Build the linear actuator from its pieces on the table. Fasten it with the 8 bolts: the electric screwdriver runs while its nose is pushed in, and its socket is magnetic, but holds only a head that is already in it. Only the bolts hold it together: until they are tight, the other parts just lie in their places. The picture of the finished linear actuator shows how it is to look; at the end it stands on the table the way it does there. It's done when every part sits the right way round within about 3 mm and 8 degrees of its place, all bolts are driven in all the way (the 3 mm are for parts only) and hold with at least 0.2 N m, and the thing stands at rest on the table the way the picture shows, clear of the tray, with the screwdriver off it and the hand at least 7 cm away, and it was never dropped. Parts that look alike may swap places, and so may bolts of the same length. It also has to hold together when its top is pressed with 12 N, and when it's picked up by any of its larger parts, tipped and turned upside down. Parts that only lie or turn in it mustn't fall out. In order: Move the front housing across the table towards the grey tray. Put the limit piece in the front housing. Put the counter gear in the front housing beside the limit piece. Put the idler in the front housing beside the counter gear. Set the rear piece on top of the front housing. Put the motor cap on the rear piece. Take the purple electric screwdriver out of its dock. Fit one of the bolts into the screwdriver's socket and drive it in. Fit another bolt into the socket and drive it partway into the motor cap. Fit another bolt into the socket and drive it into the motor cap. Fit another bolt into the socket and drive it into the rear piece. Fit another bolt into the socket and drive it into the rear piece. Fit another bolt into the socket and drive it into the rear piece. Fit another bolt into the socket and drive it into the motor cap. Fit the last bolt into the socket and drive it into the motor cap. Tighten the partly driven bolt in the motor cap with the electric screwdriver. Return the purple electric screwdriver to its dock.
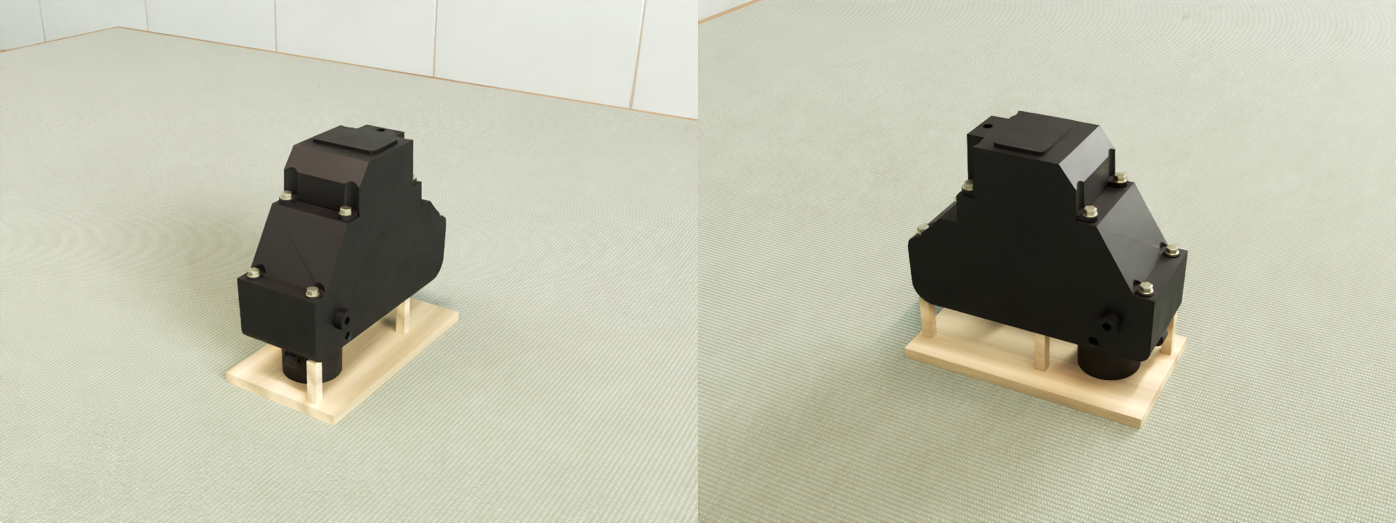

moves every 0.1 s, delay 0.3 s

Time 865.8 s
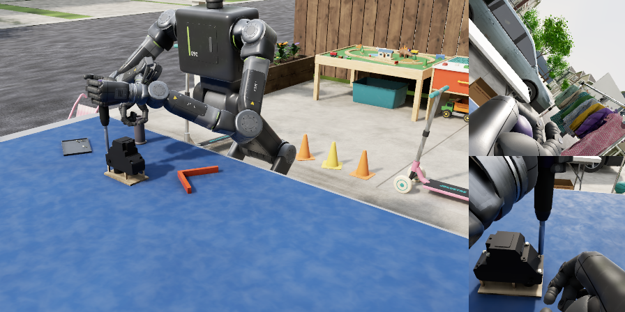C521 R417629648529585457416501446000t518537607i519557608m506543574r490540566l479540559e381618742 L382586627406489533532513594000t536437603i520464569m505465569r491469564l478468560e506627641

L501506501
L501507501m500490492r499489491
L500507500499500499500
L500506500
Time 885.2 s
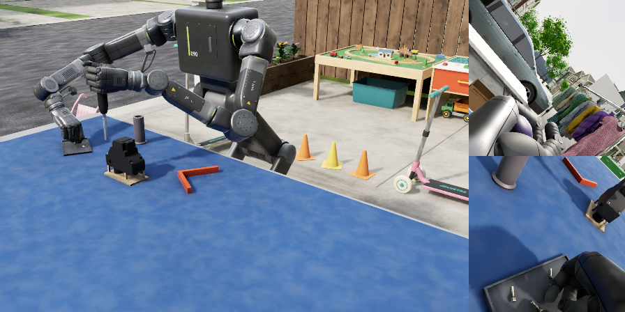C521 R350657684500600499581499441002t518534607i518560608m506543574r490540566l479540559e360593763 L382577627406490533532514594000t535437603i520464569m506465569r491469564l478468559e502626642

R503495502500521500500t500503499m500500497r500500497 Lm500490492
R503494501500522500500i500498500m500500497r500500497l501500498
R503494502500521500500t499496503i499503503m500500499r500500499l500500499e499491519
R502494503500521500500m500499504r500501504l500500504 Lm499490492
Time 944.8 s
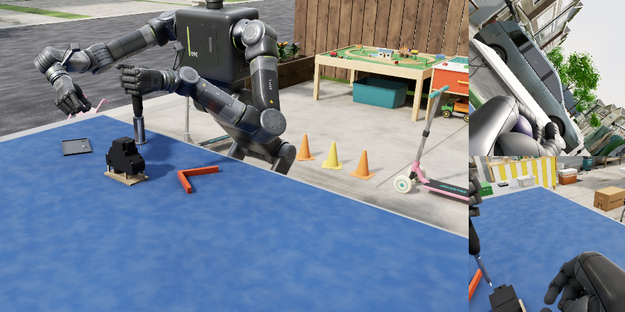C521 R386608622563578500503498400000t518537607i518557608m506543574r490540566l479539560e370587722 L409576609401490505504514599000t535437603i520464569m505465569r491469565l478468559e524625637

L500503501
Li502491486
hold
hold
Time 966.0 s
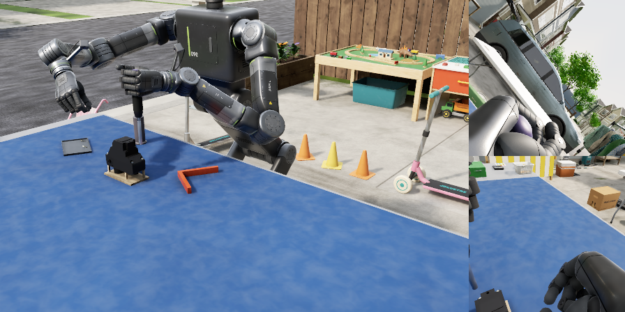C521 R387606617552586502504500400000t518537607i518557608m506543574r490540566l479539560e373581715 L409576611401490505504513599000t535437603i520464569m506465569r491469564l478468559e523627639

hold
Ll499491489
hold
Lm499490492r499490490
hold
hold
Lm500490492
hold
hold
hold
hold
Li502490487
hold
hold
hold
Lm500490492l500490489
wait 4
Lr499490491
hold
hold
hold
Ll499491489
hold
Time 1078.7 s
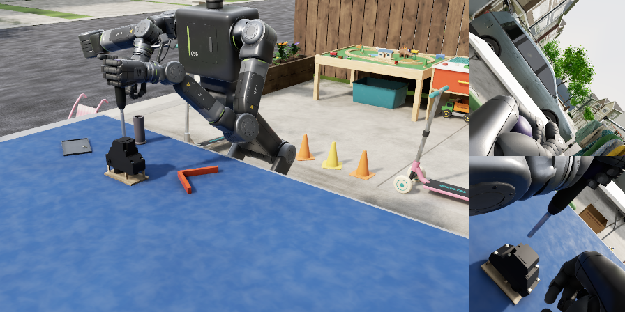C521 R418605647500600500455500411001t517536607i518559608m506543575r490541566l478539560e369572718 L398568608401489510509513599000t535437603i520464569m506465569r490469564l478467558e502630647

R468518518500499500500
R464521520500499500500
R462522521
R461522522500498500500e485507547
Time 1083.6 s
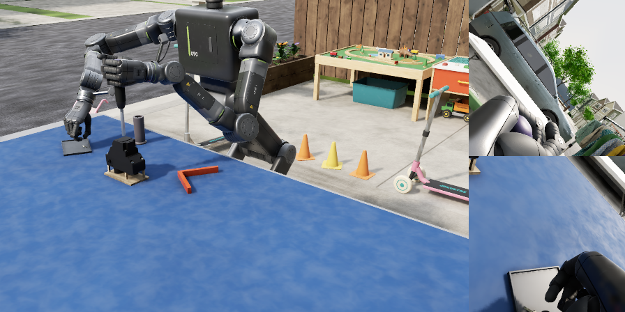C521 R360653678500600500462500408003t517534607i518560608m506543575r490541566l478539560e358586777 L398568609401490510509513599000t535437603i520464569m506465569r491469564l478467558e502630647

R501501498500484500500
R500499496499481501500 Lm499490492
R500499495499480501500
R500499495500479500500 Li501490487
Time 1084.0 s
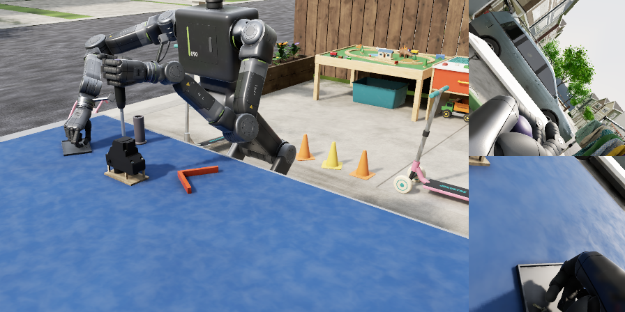C521 R360658678500600501468501405003t517534607i518560608m506543575r490541566l478539560e359587776 L398568609401490510509513599000t535437603i520464569m506465569r491469564l478467558e502630647

R501498495500479500500
R501498495500479500500
R502498496500479500500 Lr499490490
R502498496500478500500
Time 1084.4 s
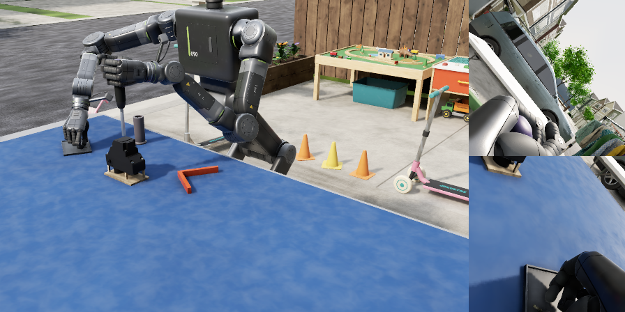C521 R359658676500600500495500400003t517534607i518560608m506543575r490541566l478539560e357584774 L397568609401490510509513599000t535437603i520464569m505465569r491469564l478467558e502630647

R503499495500478500500
R503499496500478500500 Lm500491491
R503499496500478500500
R503499496500479500500
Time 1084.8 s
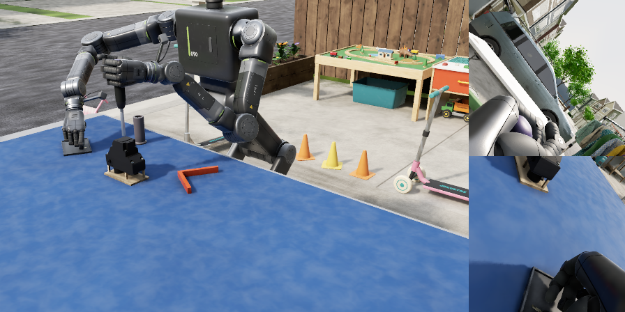C521 R360658674500600500523500403003t517534607i518560608m506543575r490541566l478539560e357583770 L397568609401490510509513599000t535437603i520464569m505465569r491469564l478467558e502630647

R504499496500479500500e502504482
R504498497499479500500
R504497497499480500500t500503500i500498500
R504493498500487500500t500503499i500498499m500500499
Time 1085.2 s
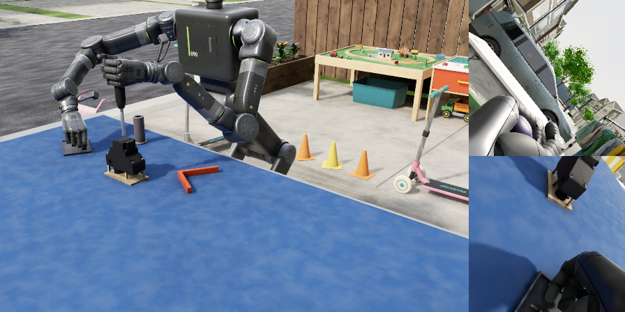C521 R360658672500600500551500414003t517534607i518560608m506543575r490541566l478539560e358587764 L397568609401490510509513599000t535437603i520464569m505465569r491469564l478467558e502630647

R502488499501496501500t501505497i501496498m500500497r500500498l500501498
R500488501500507501500t501506496i501495497m500500497r500500497l501500497
R501492502500516500500t501504498m500500497l501501497 Lm501490492
R502495502500520500500t500503499i500497499m500500497r500500497l501501497
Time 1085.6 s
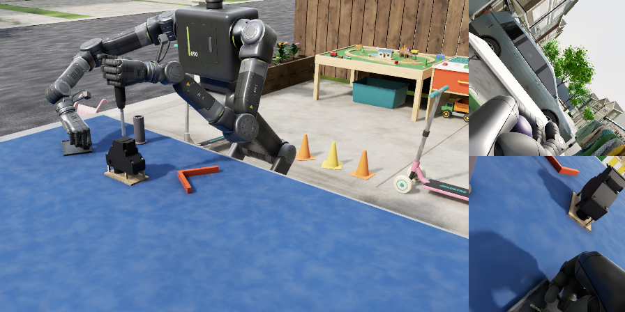C521 R362658671500600499571499429000t517536607i518559608m506543574r490541566l478539560e358588758 L398568608401490510509513599000t535437603i520464569m505465569r491469564l478467558e502630647

R502496501500521500500m500500497r500500497e497491515
R502496501500521500500t499496503i499503503m500500502r500500502l500500502
R502495502500521500500m500499504r500500505l500500502
R502495502500521500500t500496502
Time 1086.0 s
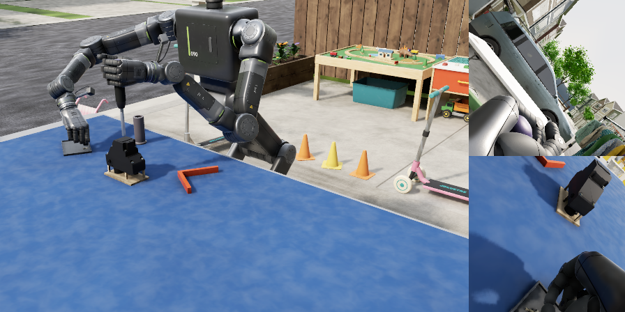C521 R362654671500600500558500419000t518541604i519554605m506543570r490541563l479540556e357585762 L398568609401490510509513599000t535437603i520464569m506465569r491469564l478467558e502630647

R502495502500522500500m500500502l500500502 Lm500491491
R502496502500522500500m500501501 Li502491486r498490491
R502496501499521500500m500501501
R502496501500521500500l500499501
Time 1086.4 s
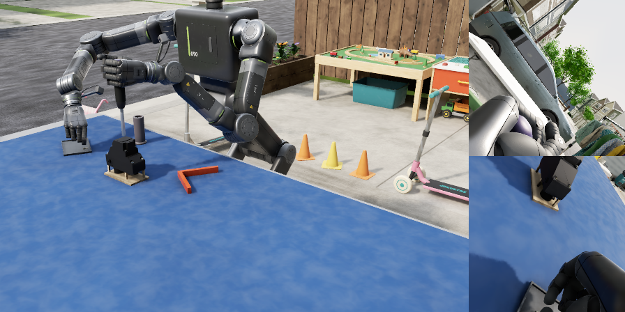C521 R362653672500600500533500405000t517537606i518557608m506542573r491540566l479540557e356582767 L398568609401490510509513599000t535437603i520464569m506465569r491469564l478467558e502630647

R502496501500522500500 Lm499490492
R501496501500522500500 Lr499490490
R501496501500522500500
R501496502500521500500
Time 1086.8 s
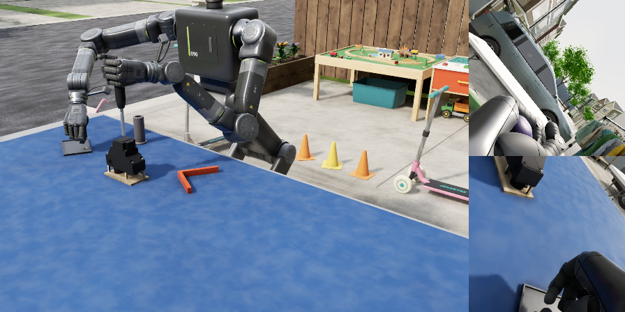C521 R362652672500600500504500400000t518537606i518557608m506543574r490541566l479540559e356580771 L398568609401490510509513599000t536437603i520464569m506465569r490469565l478467558e502630647

R502495501500521501500e501505498
R502496502500521501500
R502496501500522500500 Lr500490490
R502496502500522500500
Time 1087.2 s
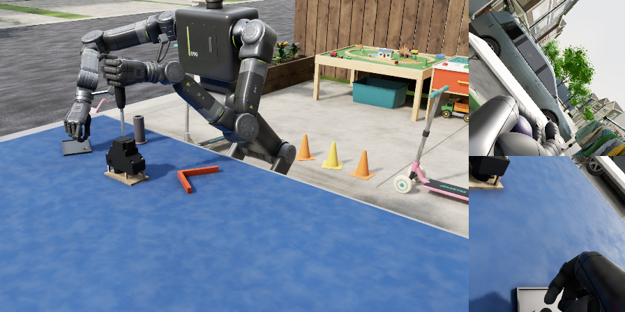C521 R362651673500600500475500403000t518537606i518557608m506543574r490541566l479539560e357583772 L398568609401490510509513599000t536437603i520464569m505465569r491469565l478467558e502630647

R502496501500521500500
R502496501500521500500 Li501490487m500490491
R502497501500521500500
R501498501501521500500e502505485
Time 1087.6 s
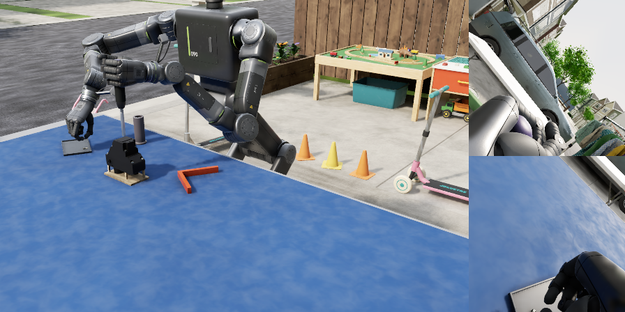C521 R363650673500600500447500415000t518537606i518557608m506543574r490541566l479539560e357585770 L398568609401490510509513599000t536437603i520464569m505465569r491469564l478467558e502630647

R501498500501521500500
R501498500500521501500
R502499501500521501500
R502500501500521500500 Lm501490491
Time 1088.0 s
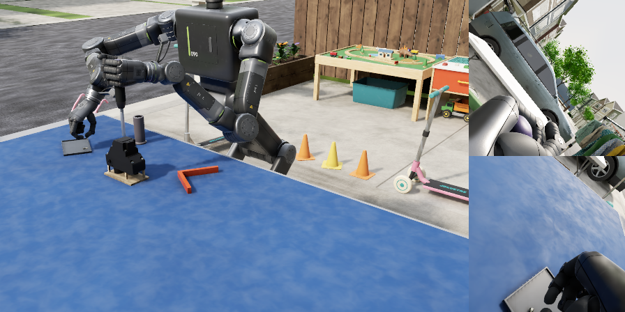C521 R363649674500600500425500434000t518537606i518557608m506543574r490541566l479539560e358588766 L398568609401490510509513599000t535437603i520464569m505465569r491469564l478467558e502630647

R502500501501521500500
R501500500500521500500e504506480 Lr499490490
R501500500500521500500
R501500500500521500500
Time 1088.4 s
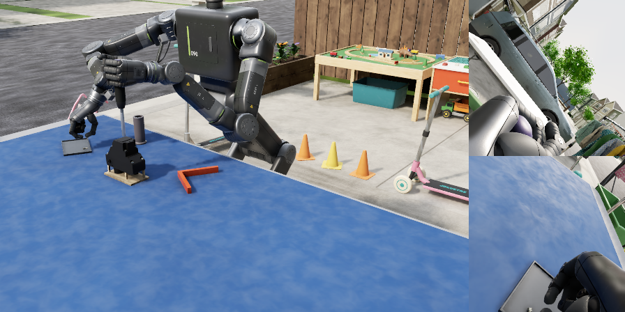C521 R363649674500600500409500458000t518537606i518557608m506543574r490541566l479539560e360592759 L398568608401490510509513599000t535437603i520464569m506465569r491469564l478467558e502630648

R501499500501521500500
R501500501501521500500 Lm500490492
R501500501500521500500
R501500501500521501500
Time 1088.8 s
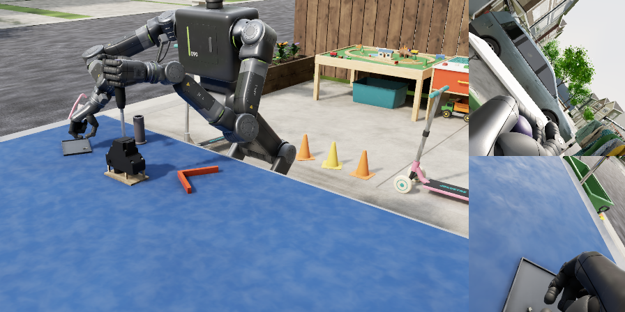C521 R363649674501600499401500487000t518537606i518557608m506543574r490541566l479539560e362595752 L398568608401490510509513599000t535437603i520464569m506465569r491469564l478467558e502630647

R501500500500521501500
R501500500501520500500e507502482 Lm499491491
R501501500500520500500e503495482
R501500500500521500500e501490482
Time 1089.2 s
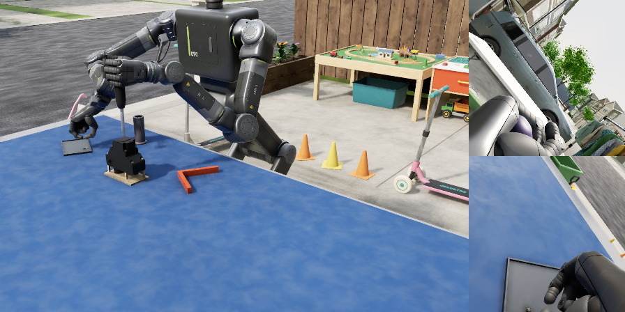C521 R363650674500600500401500516000t518537606i518557608m506543574r490541566l479539560e365598745 L398568608401490510509513599000t535437603i520464569m506465569r491469564l478467558e502630647

R501500501500521500500e501487482
R501499500500521500500e500483482
R500499501500521500500e500483482
R500499501500521500500e500485483
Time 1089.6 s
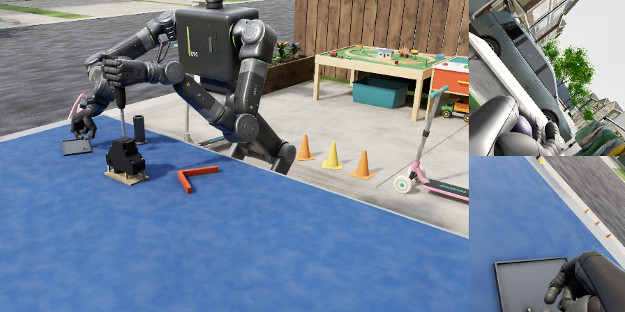C521 R363650674500600500410500543000t518537606i518557608m506543574r490541566l479539560e367598739 L398568608401490510509513599000t535437603i520464569m505465569r491469564l478467558e502630647

R500499501500520500500e501487486
R501499500500516500500 Li502491486m500490492
R501499501500510500500e502495493
R501499501500505500500
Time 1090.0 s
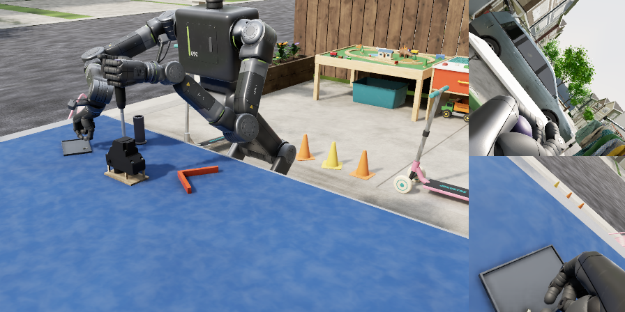C521 R363651674500600500426500568000t518537606i518557608m506543574r490541566l479539560e367591732 L398568608401490510509513599000t535437603i520464569m505465569r491469564l478467558e502630647

R500499501500502500500
Ll501490490
hold
hold
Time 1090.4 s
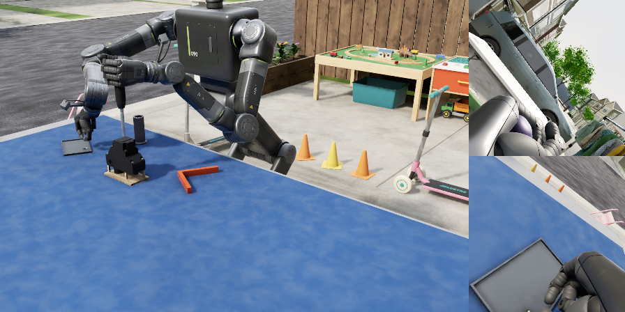C521 R363651674500600500438500579000t518537606i518557608m506543574r490541566l479539560e367589729 L398568608401489510509513599000t536437603i520464569m505465569r491469564l478467558e502630647

Ll500491490
Li501491486
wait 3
Lr498490490
Lm501491491l499491490
hold
R501499501500499500500 Lr499490490
R501502501500497500500e498496500
R501506501499493499500
R501510502498490498500e495494505
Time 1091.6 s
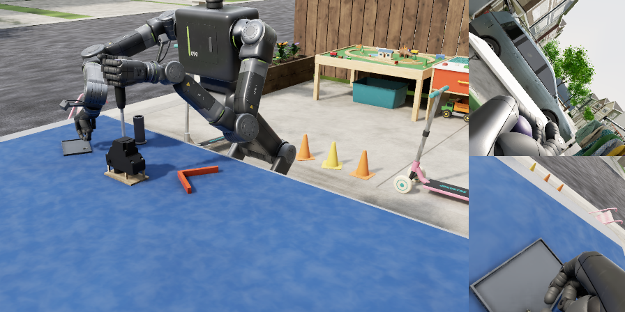C521 R363651674500600500439500579000t518537606i518557608m506543574r490541566l479539560e367589729 L398568608401490510509513599000t535437603i520464569m506465569r490469564l478467558e502630647

R501512502498488498500 Lm500490492
R501512502499490499500
R501511502499493499500
R501509501 Lr500490490
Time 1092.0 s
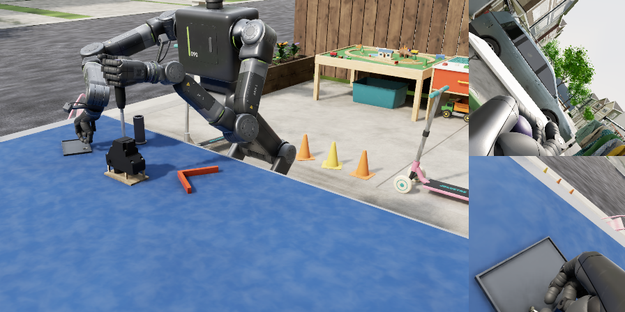C521 R364654674502600498431503572000t518537606i518557608m506543574r490541566l479539560e366588730 L398568608401489510509513599000t535437603i520464569m506465569r491469564l478467558e502630647

R501506501
hold
Lm499491491
hold
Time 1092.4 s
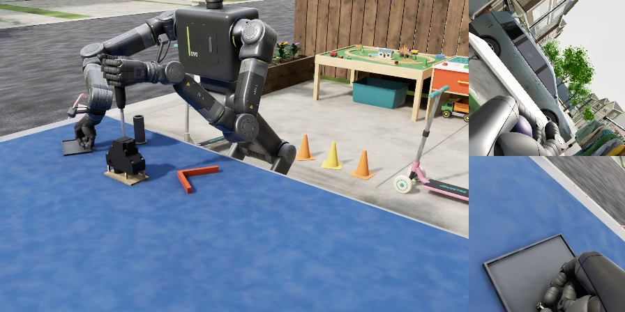C521 R364659674503600498425504566000t518537606i518557608m506543574r490541566l479539560e365588732 L398568608401490510509513599000t535437603i520464569m506465569r491469564l478467558e502630647

R500499501
hold
hold
Lr499490490
hold
R501500501 Li501490487m500490492
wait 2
R501501500 Ll500491489
Rt500502500i500498500
Rt500504500i501495500
Rt500504500
Rt500504500i501496500
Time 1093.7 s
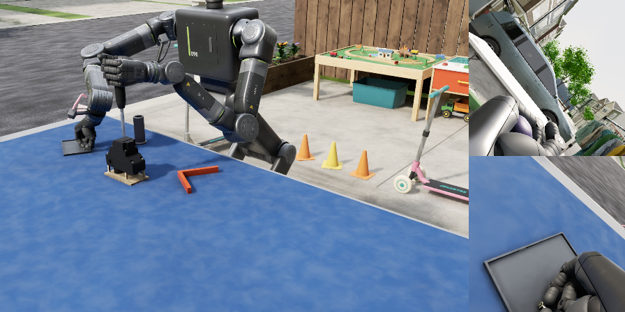C521 R364659674503600498425504566000t518537606i518557608m506543574r490541566l479539560e366589732 L398568608401490510509513599000t535437603i520464569m505465569r491469565l478467558e502630647

Rt500499499i499500500
Rt500502498i500498499m500500499r500500499l500500499 Lm501491491
Rt501504497i501496498m500500497r500500497l500500497 Ll499491490
R501500501t501506497i501495498l501500497 Li502491487
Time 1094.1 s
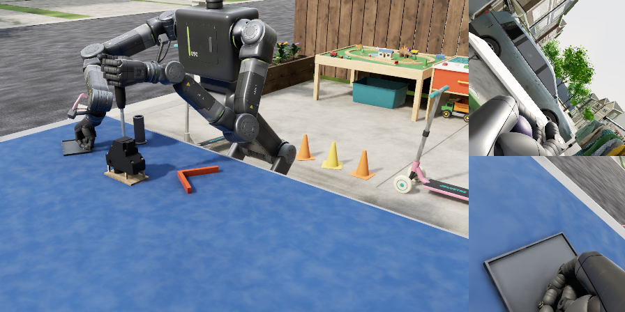C521 R364659674503600498425504566000t518540607i519553608m506543574r490541566l479539560e366589732 L398568608401490510509513599000t535437603i520464569m505465569r491469564l478467558e502630647

Rm500500497r500500497
Rm500500497r499500497l501501498
Ri501495497m500500497l500500498
Rm500500497r500500497l500500498 Lm500490492
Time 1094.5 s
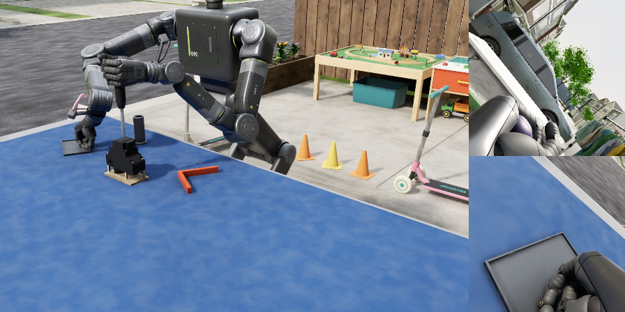C521 R364660674503600498425504566000t518540606i520553607m506543571r491541564l479539557e366589732 L398568608401490510509513599000t535437603i520464569m506465569r491469564l478467558e502630647

Rm500500497l500500498
Rm500500497r500501497l500501498
Rt500504498m500500497l500501498
R500498501i500496498r500501497l500501498
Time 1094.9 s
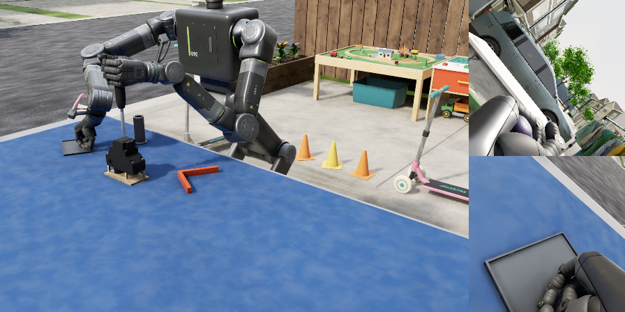C521 R364660674503600497425504566000t518540606i520553607m506543567r490540560l479539554e366589732 L398568608401490510509513599000t535437603i520464569m506465569r491469564l478467558e502630647

R500496501t500502499i500497499m500501498r500501498 Lm499490491
R500494501i500498499m500501500
R501493501t500501500m500501501r500501501l500500501 Ll500491489
R501492500m500500502r500500502
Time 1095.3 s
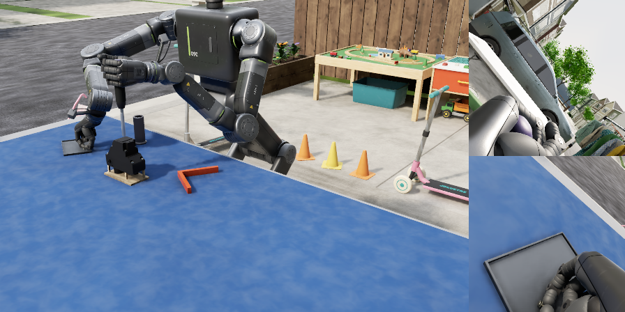C521 R364659674503600498425504566000t518540606i519553607m506543564r490541557l478541552e366589732 L398568608401490510509513599000t535437603i520464569m506465569r491469565l478467558e502630647

R501493500m500500503l501500502
R500495500i500499499r500499502
R500497501m500500502l501499502
Rr500500502
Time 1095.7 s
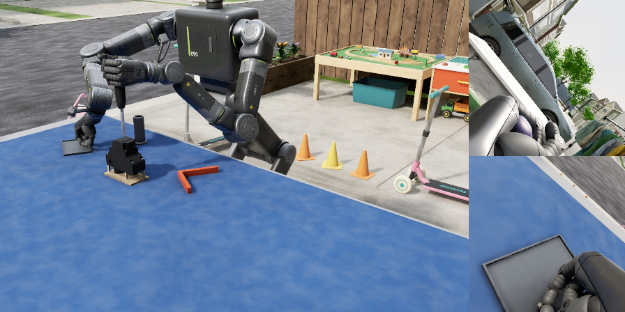C521 R364657674503600498425504566000t518540606i519553608m506544565r490542558l478541552e365588732 L398568608401490510509513599000t535437603i520464569m505465569r491469564l478467558e502630647

Ri500498499m500499502
Rl500500501
hold
Li501490486m500490491
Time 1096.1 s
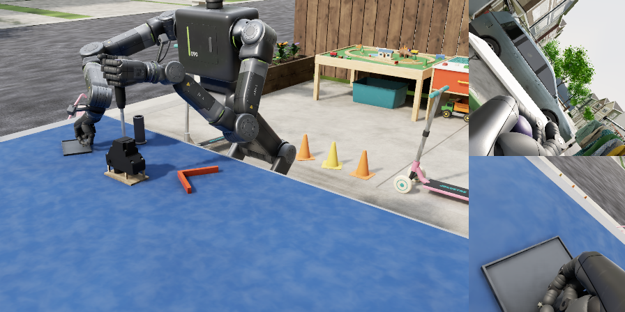C521 R363656674503600498425504566000t518540606i519553608m507544567r490541560l479540555e365588732 L398568608401490510509513599000t535437603i520464569m505465569r491469564l478467558e502630647

hold
Rr500499501
hold
Ll499491490
hold
hold
Lm501490492
hold
Ll500491490
hold
hold
hold
Lm500490491
hold
hold
Lm499490491r498490490
hold
hold
Lr499490490l500492490
Ll501493490
hold
hold
hold
hold
Lm500490492r500490490l500493490
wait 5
Lm501491491
hold
R501498501
R501494501 L501497501
R500489501 L501495501r499490490
R500480501499500500500 L500494501
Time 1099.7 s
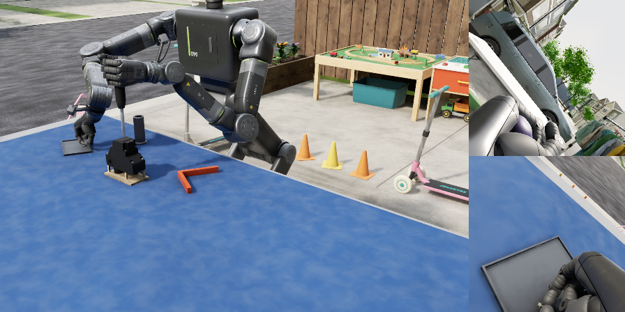C521 R363656674503600498425504566000t518540606i519553608m507543569r490541562l479540555e365588732 L398568608401490510509513599000t535437603i520464569m506465569r491469564l478467558e502630647

R500474501497498500500 L500494500m500490492
R501475501494495498500 L500493500i502490487
R502481501491493497500 L501491501
R503487501489492496500 L500489503
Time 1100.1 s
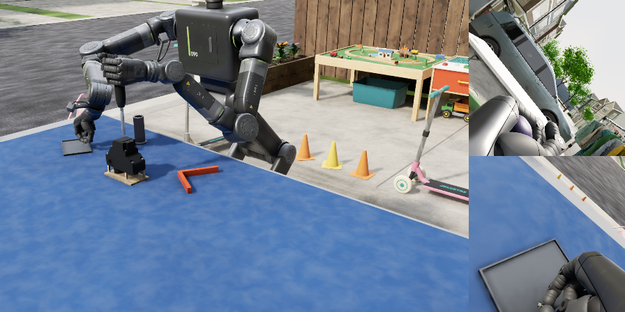C521 R363653674503600497425504566000t518540606i519553608m507543569r490541562l479540555e364586733 L398567608401489510509513599000t535437603i520464569m506465569r491469564l478467558e501630647

R503491500488491496500 L499489506500501499500m499490491
R503493500488491495500e492494523 L496492509500502499500l501493490e497496495
R503494500489491495500 L495494511e499495494
R503493500489492496500 L494495513500502500500e500495493
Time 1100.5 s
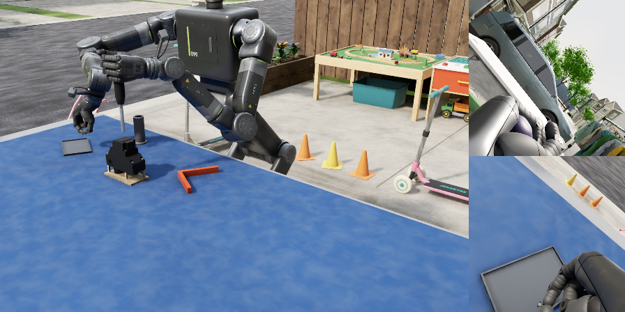C521 R364645674507599487420514559000t518540606i519553608m507543569r490541562l479540555e360583740 L397564608401489510509513599000t535437603i520464569m506465569r491469564l478467558e500629646

R503493499489492496500 L494495514500502500500
R503493500489492496500 L493496515500503499500l500491490
R503494500489492496500 L493495517499503499500e494498499
R503494500489492496500 L493495517499503499500e497496495
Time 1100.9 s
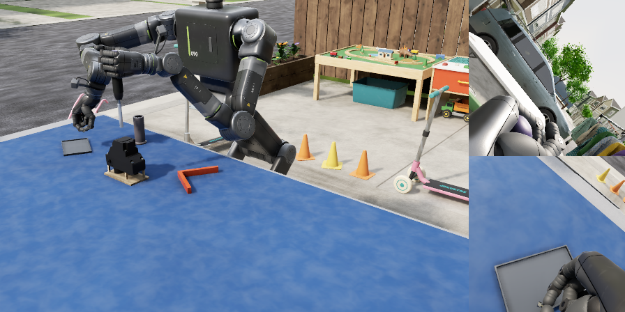C521 R365642673516595473415527545000t518540606i519553608m507543569r490541562l479540555e358581749 L395562613401490513511513598000t535437603i520464569m505465569r491469564l478467558e499627644

R502494500489492496500 L493495516500503500500e499494492
R502494499489492496500 L493495515500503499500l499491490
R503495499490492496500 L493495515500503499500e495496496
R503495499490492496500 L493495515500503499500e496494494
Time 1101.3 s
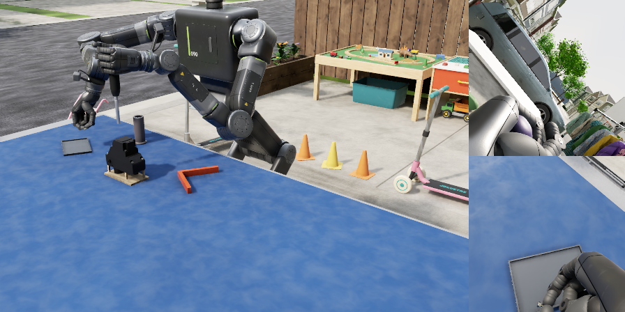C521 R366640673524589461413537531000t518540606i519553608m507543569r490541562l479540555e356581758 L392561619402490517515513598000t535437603i520464569m505465569r491469564l478467558e497627644

R503493500490492497500 L493495515m500490491e498492491
R503493500489492497500 L493494515499502500500
R503494500490492496500 L493495516499503500500l500491490e494496497
R503495499490493496500 L493495516500503499500i501491486e495494494
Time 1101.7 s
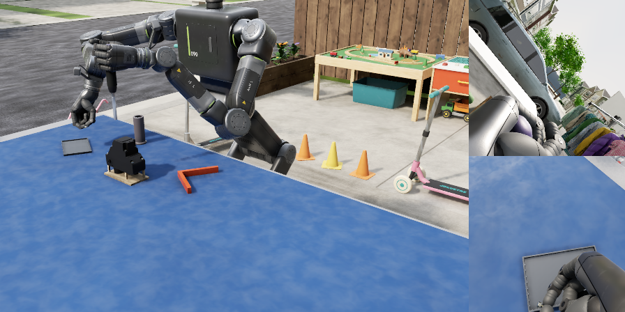C521 R367638672534581452412546515000t518540606i519553608m507543569r490541562l479540555e356581767 L389560625403490521519513597000t535437603i520464569m505465569r491469564l478467558e495625642

R502494499490493496500 L494495515500503499500e497492491
R502495499490493497500 L495496515500503499500e497493492
R502495499490493497500 L495496514e496493492
R502496499491493497500 L494495514500502500500r498490490e495492492
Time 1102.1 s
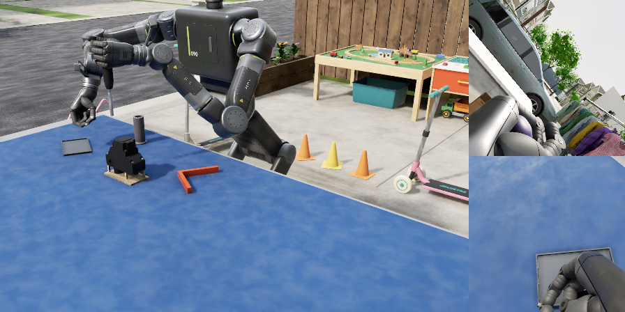C521 R368636671543572446414551499000t518540606i519553608m507543569r490541562l479540555e357580775 L385558631403490524522513597000t535437603i520464569m505465569r491469564l478467558e493622641

R502495499491494497500 L494494514499503500500e495491493
R502495499492494497500 L494495513e495491494
R503495499492494497500 L495495513500502499500m501490492e495491494
R503496499492494497500 L496496512500502499500r499490490e495492493
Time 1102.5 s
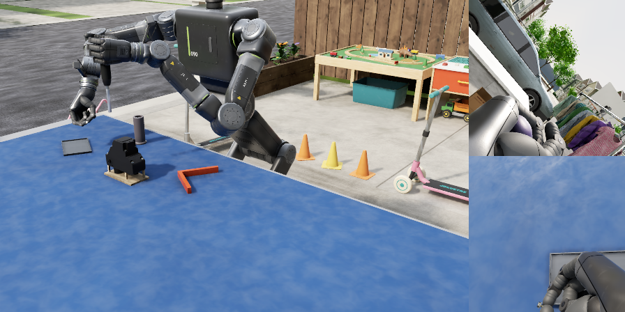C521 R369634670552562441417553484000t518540606i519553608m507543569r490541562l479540555e358580781 L382557637404490527525513596000t535437603i520464569m505465569r491469564l478467558e491620638

R502497499492494497500 L496495511500502499500e495492494
R502496499492494497500 L495495511499502499500
R502495499493494497500 L495494511499502500500
R503496499493494497500 L496497512500502499500
